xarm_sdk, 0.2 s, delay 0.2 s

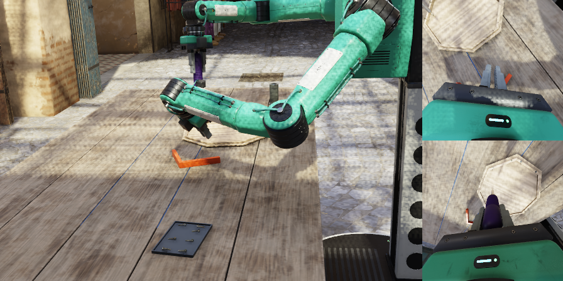R 635 -105 241, -2 15 -99, -71 -70 -9, 33. L 564 181 88, -29 -57 -76, -76 62 -17, 9. Base. Camera 268 1773 589, 17 -94 -31, -99 -16 -5
right.set_servo_cartesian([634.9, -105.4, 241.4, -174.9, 6.9, -45.1])
right.set_gripper_position(258)
left.set_servo_cartesian([564.4, 181.2, 88.2, -167.1, -38.4, -137.3])
left.set_gripper_position(72)
base.move(0.0, 0.0, 0.0)

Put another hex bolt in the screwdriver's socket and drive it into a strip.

right.set_servo_cartesian([685.4, -152.2, 226.0, -172.2, 10.3, -44.7])
right.set_gripper_position(181)
left.set_servo_cartesian([563.6, 279.4, 84.6, -164.6, -29.5, -146.7])
left.set_gripper_position(74)
